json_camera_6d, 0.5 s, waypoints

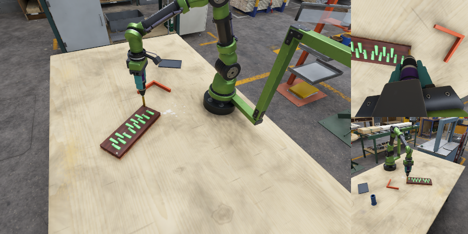R -152 -150 847, -2 69 72, 18 -71 68, 37. Camera 1430, 1 -70 -72
{"arm": {"position": [-0.152, -0.150, 0.847], "rotation": [-0.983, -0.143, 0.115, 0.182, -0.707, 0.684], "gripper": 0.037}}

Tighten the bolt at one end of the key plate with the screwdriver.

{"arm": {"position": [-0.151, -0.148, 0.849], "rotation": [-0.982, -0.148, 0.120, 0.190, -0.705, 0.683], "gripper": 0.027}}
